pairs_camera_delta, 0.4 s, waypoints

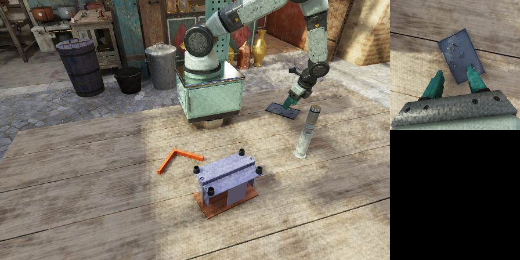R 453 -124 1058, -18 60 78, 79 -38 47, 54. Camera 618, -3 -80 -60

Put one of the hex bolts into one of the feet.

position x=+1 y=+1 z=+14 rotation rx=-5.5 ry=-12.6 rz=-16.2 grip=-10
